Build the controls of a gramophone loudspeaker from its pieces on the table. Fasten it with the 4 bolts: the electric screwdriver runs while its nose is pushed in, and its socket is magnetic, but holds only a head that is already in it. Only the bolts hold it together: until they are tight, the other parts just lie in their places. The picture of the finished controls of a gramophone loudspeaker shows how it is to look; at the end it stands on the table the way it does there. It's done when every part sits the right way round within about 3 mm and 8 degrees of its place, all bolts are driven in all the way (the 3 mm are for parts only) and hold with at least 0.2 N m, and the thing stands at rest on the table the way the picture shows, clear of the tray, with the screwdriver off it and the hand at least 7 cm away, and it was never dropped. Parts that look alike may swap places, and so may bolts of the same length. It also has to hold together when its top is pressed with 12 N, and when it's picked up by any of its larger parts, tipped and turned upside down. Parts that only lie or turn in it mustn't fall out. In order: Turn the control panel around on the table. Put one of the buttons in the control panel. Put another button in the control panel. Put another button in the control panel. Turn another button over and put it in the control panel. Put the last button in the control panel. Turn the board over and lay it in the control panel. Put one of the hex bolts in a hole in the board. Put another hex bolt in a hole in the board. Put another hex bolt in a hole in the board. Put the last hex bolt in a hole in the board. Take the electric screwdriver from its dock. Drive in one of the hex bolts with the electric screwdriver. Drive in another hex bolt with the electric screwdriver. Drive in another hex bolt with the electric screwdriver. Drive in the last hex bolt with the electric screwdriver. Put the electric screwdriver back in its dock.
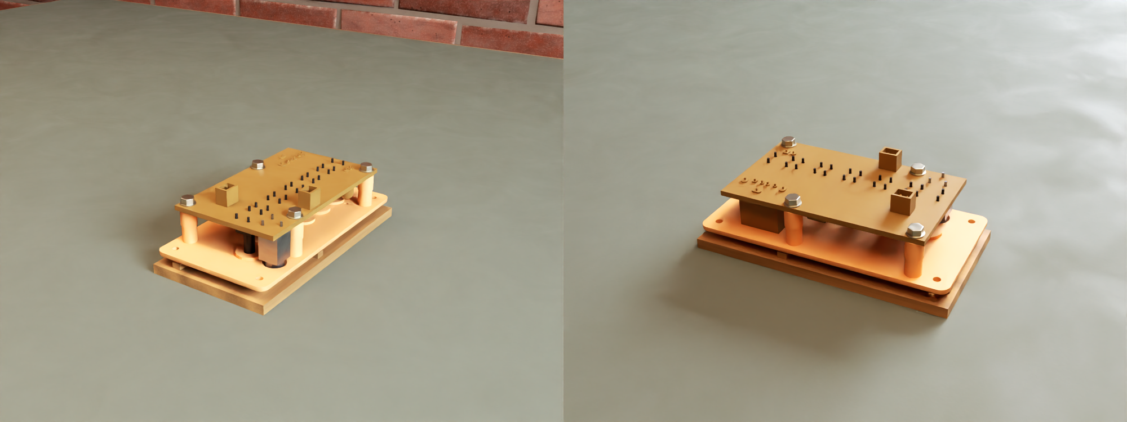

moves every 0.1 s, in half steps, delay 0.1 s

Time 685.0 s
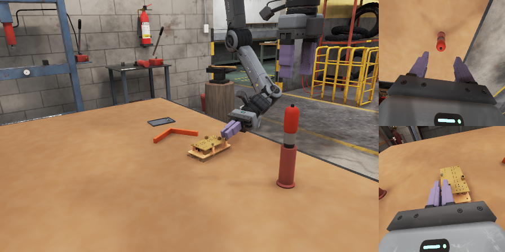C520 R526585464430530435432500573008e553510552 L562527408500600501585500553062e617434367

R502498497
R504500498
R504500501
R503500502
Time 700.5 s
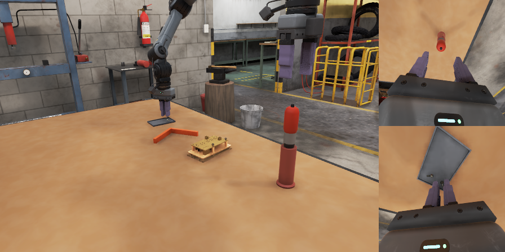C520 R467596559499600500407499536014e491470604 L562527407500600501585500553062e617434367

R499514497
R498508496
R497502493
R497500493
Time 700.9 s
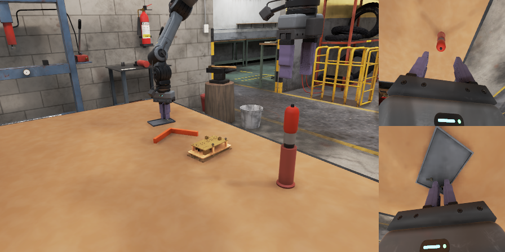C520 R467598558499600500407499536014e491472603 L562527408500600501585500553062e617434367

R497500493
R497502493
R496502495
R499502497
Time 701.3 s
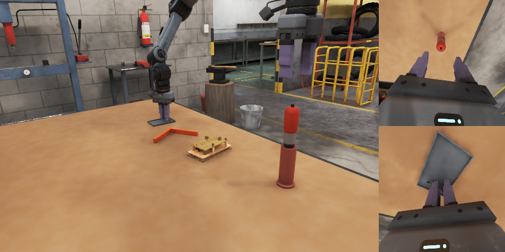C520 R466598557499600500407499536014e491472602 L562527408500600501585500553062e617434367

R500502500
R500502500500500500486
hold
hold
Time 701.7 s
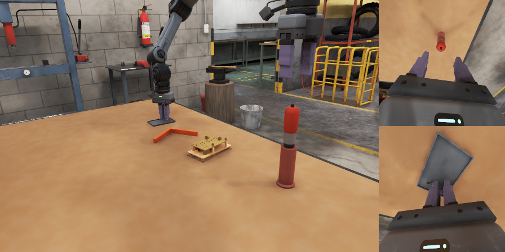C520 R466598557499600500407499536014e491473602 L562527408500600501585500553062e617434367

hold
hold
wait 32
R500496500
R500486500
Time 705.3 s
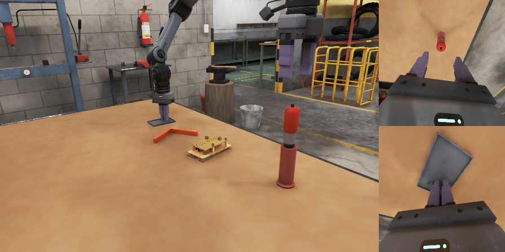C520 R466598556499600500407499536008e491473602 L562527408500600501585500553062e617434367

R500472500
R500454500498498499500
R504442491496498499500
R508442474489496498500
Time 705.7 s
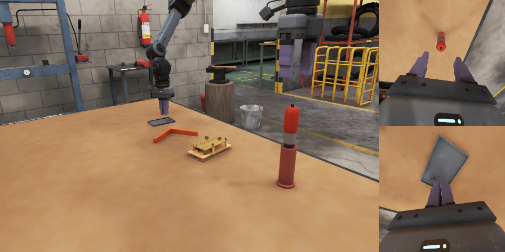C520 R466588556499600499406499535008e490467606 L562527408500600501585500553062e617434367

R517452453482494498500
R525464430471490500500
R531472413462488499500
R532476404460488500500
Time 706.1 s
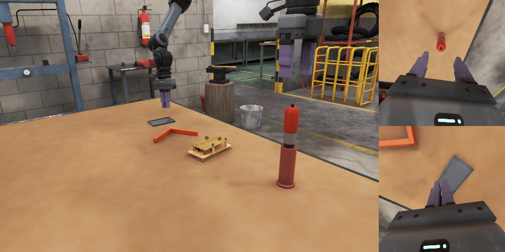C520 R472579541501598478404507528008e491463610 L562527408500600501585500553062e617434367

R532480401457488503500
R535484396455486503500
R535486393455486503500e508524488
R533490392455488506500
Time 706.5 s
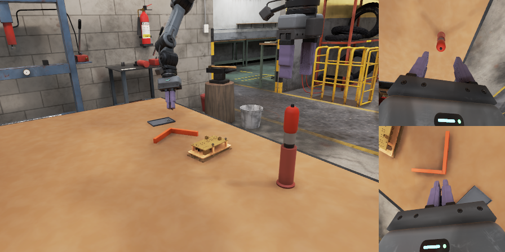C520 R479575518503585448402512514008e493466610 L562527408500600501585500553062e617434367

R532494397454490508500
R536500402457490507500
R534502405457490507500
R532506404456492509500
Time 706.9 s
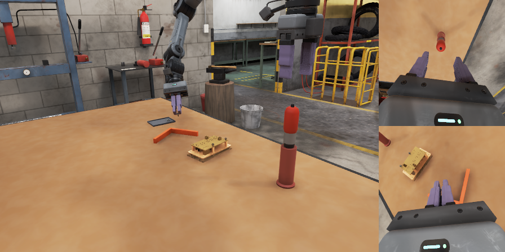C520 R487575496504564423401510502008e497477603 L562527408500600501585500553062e617434367

R532510404457494510500
R533514407459494511500
R529514416463494509500
R523510441472496506500
